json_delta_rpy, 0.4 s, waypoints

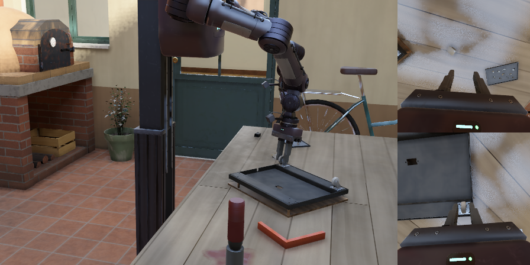R 379 24 830, -10 -14 -99, -74 67 -1, 26. L 355 291 916, 1 0 -100, -16 99 0, 46. Base. Camera 531 -1649 1367, -26 93 -26, 96 28 1

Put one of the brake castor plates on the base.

{"right": {"position": {"x": 0.8, "y": -6.9, "z": 37.9}, "rotation": {"roll": -0.1, "pitch": 0.4, "yaw": -0.4}}, "left": {"position": {"x": -12.6, "y": -29.5, "z": -49.8}, "rotation": {"roll": 0.0, "pitch": -0.9, "yaw": -17.4}, "grip": 0.45}, "base": {"forward": -0.2, "left": 0.3, "turn_left": 0.0}}
